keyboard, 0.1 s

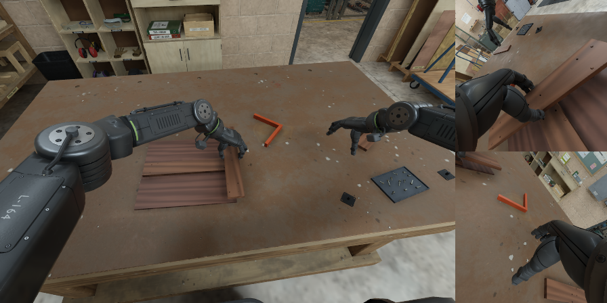R 367 484 458, -1 100 0, -46 0 89, 81, tips 13 -10 103, 18 89 104, 3 90 105, -11 90 102, -24 88 86. L 13 529 437, 0 100 0, -100 0 -8, 42, tips 13 -10 105, 20 -63 105, 5 -66 105, -9 -36 47, -18 -35 43. Base. Camera 586, 0 76 65, 100 0 0

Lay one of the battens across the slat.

L> a5 f4 s1 x14
